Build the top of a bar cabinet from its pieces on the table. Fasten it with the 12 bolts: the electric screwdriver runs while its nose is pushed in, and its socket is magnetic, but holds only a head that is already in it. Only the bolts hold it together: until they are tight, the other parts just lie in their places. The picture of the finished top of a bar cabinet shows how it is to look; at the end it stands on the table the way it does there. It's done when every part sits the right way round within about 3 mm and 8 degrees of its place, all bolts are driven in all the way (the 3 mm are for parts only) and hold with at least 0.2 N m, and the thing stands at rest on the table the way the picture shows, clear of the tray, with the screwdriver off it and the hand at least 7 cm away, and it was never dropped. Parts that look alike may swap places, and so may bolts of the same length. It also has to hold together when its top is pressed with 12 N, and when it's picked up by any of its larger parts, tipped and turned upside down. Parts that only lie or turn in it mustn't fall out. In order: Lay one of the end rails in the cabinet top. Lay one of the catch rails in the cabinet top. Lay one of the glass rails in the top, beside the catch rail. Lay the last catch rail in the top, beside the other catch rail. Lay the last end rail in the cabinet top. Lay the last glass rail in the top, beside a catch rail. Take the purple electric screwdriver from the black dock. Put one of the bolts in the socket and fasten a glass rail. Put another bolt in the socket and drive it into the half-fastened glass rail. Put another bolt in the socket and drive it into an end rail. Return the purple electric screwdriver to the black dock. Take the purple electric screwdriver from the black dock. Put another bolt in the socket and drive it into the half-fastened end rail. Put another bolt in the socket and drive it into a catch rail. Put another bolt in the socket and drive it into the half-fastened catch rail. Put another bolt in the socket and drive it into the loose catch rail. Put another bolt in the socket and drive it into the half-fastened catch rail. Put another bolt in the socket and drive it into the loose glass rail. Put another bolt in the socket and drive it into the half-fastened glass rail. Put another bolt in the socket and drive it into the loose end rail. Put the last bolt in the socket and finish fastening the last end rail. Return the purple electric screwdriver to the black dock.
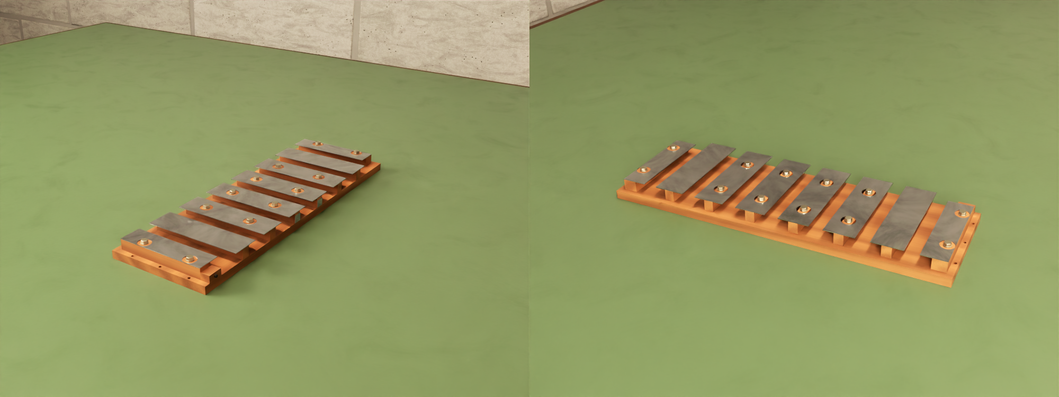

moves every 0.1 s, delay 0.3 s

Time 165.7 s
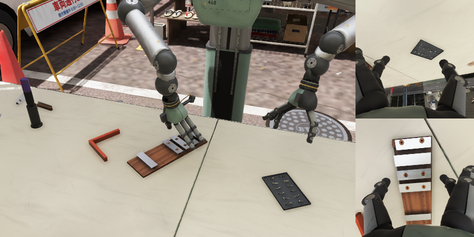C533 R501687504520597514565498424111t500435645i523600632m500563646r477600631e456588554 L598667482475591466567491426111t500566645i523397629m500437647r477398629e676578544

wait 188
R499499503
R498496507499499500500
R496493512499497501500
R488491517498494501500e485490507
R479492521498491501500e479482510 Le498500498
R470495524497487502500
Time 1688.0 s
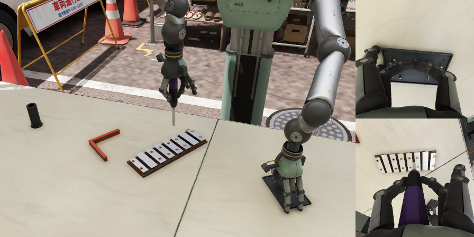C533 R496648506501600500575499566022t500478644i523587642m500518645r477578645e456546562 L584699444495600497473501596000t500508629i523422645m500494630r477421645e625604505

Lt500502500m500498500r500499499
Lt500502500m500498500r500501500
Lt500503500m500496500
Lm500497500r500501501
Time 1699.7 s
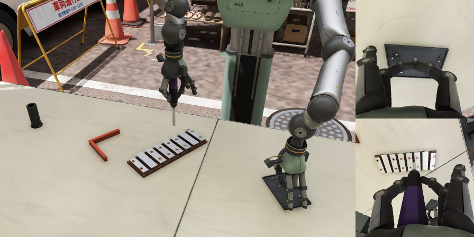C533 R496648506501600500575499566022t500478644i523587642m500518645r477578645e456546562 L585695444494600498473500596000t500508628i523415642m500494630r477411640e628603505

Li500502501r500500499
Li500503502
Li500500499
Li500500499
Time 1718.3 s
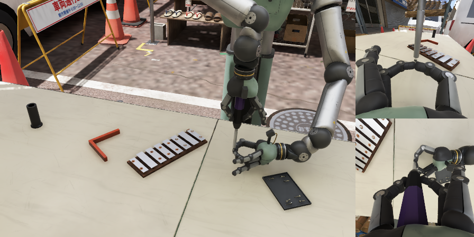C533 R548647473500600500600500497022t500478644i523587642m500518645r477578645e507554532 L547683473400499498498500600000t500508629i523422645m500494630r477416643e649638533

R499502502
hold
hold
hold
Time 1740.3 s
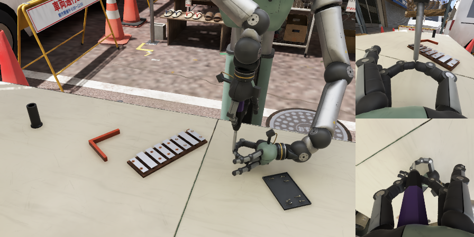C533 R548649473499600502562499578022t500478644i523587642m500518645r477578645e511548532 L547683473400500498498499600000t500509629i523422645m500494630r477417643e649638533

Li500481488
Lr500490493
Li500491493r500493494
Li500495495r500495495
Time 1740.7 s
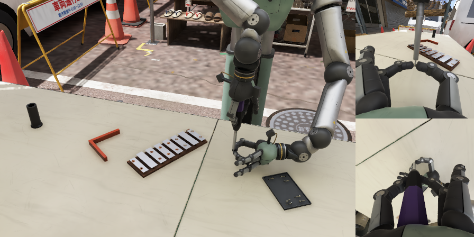C533 R548649473499600502562499578022t500478644i523587642m500518645r477578645e511548532 L547683473400499498498499600005t500512629i523408637m500489630r477406637e649638533

Lr500496496
R497497502 L501500502i500498498r500497498
R493495502 L504500502r500498498
R486494503 L511500500501500496500r500496496
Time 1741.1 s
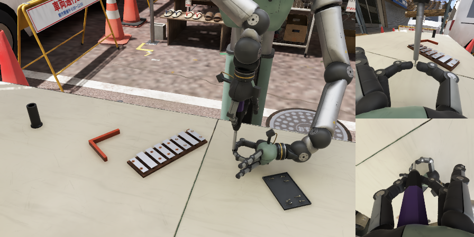C533 R548649473499600502562499578022t500478644i523587642m500518645r477578645e511548532 L547683473400499498498500600006t500512629i523399630m500489631r477403634e649638533

R479494505 L518500498502500491500r500496496
R471496509500502499500 L524500495503500483500
R464500514500503499500 L530498492505499473500
R458504519500504500500e465496511 L534497489506497465500
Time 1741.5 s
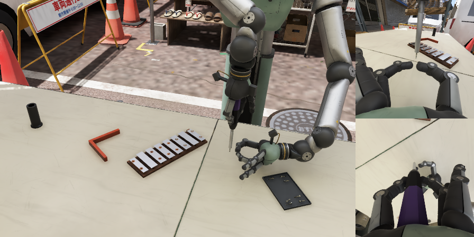C533 R542647474499600502562499578022t500478644i523587642m500518645r477578645e507546534 L552684473400506498498498600006t500512629i523398629m500489631r477399631e654637534

R457505522500505500500 L536497488507496459500
R457505523500505500500 L536498486507495457500
R457507523500506500500 L536500483506494455500
R458508522500506500500 L535502483505493456500e473464456
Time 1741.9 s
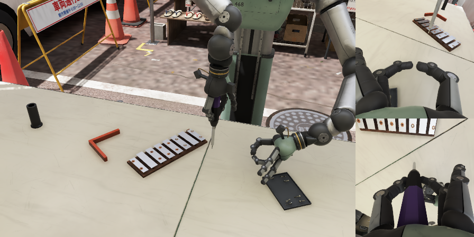C533 R525649480500600501567499574022t500478644i523587642m500518645r477578645e490544539 L567685468415553498491490599006t500512629i523398629m500489631r477398629e667629531

R460508521500505500500e467510518 L533503484504493458500e464458455
R467509518500504500500 L529504487502494464500e461459461
R474511516500503500500 L523505489501495472500e462466471
R484510512500502501500 L515507493500496481500e468477481
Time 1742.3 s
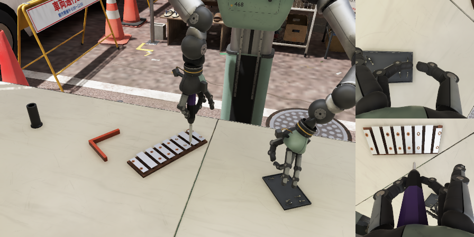C533 R507653489500600501573499569022t500478644i523587642m500518645r477578645e473546547 L584687461464593498474492596006t500512629i523398629m500489631r477398629e660614515

R493509506 L508505497500498490500
R498507502 L504503499
R500504501 L502501500500500499500
R501501501
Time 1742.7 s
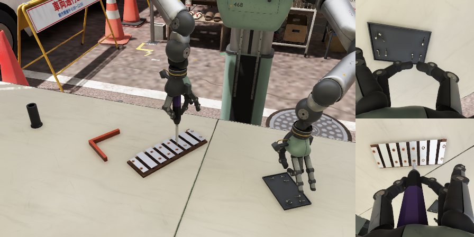C533 R499658494500600501575499566022t500478644i523587642m500517645r477578645e467549550 L591690457493600498467499594006t500512629i523398629m500489631r477398629e649604506

R501500502
R501500502
hold
R500499501
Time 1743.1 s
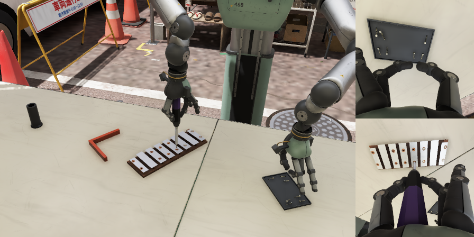C533 R499660494500600501575499566022t500478644i523587642m500517645r477578645e467550550 L592690457494600498467500594006t500512629i523398629m500489631r477398629e649604506

hold
hold
hold
hold
hold
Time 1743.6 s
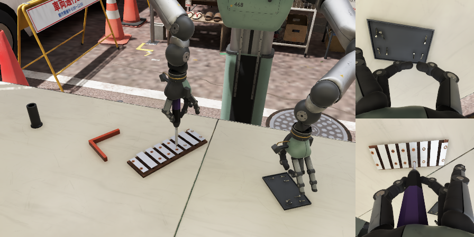C533 R499661494500600501575499566022t500478644i523587642m500517645r477578645e467550550 L592690457494600498467500594006t500512629i523398629m500489631r477398629e649604506

hold
hold
hold
hold
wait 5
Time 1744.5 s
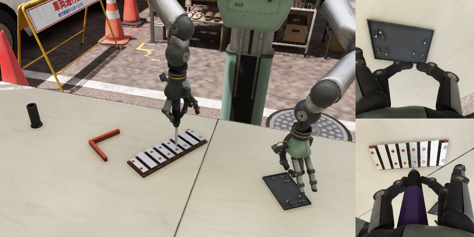C533 R498660494500600501575499566022t500478644i523587642m500517645r477578645e467550550 L592690457494600498467500594006t500512629i523398629m500489631r477398629e649604506

hold
hold
hold
hold
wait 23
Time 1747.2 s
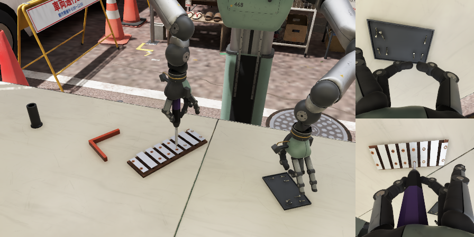C533 R499660494500600501575499566022t500478644i523587642m500517645r477578645e467550550 L592690457494600498467500594006t500512629i523398629m500489631r477398629e649604506

R501499501
R502500499
R503500498
R502500500
R501500502
R500500502 L500499502
R500500501
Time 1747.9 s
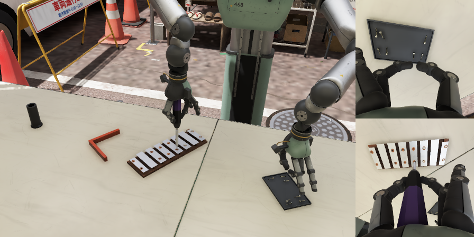C533 R499661493500600501575499566022t500478644i523587642m500517645r477578645e468551549 L592690457494600498467500594006t500512629i523398629m500489631r477398629e649604506

R500501501
R500502501
R500498501m500466482
Rt500523490
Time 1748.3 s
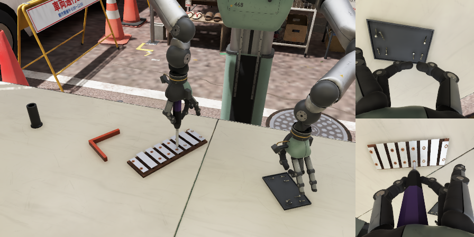C533 R499662493500600501575499566022t500478644i523587642m500517645r477578645e468551549 L592690457494600498467500594006t500512629i523398629m500489631r477398629e649604506

hold
hold
hold
hold
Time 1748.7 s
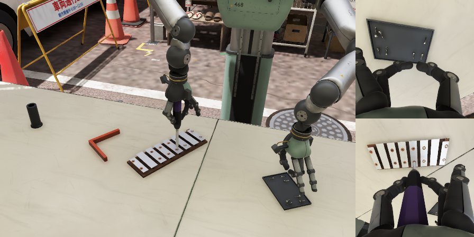C533 R499662493500600501575499566022t500478644i523587642m500518645r477578645e468552549 L592691457494600498467500594006t500512629i523398629m500489631r477398629e649604506

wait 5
R501497501
R501496501
hold
R500498502
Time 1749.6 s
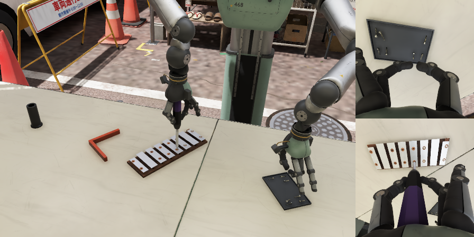C533 R499662493500600501575499566022t500478644i523587642m500518645r477578645e468551549 L592690457494600498467500594006t500512629i523398629m500489631r477398629e649604506

hold
hold
hold
hold
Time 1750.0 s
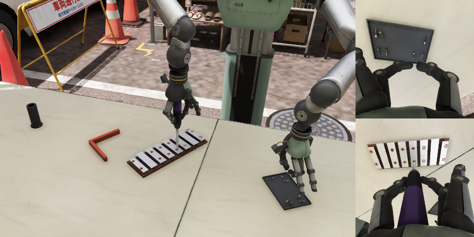C533 R499662493500600501575499566022t500478644i523587642m500518645r477578645e468551549 L592690457494600498467500594006t500512629i523398629m500489631r477398629e649604506

hold
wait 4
R500499501
R499499501e498506500
R499500502
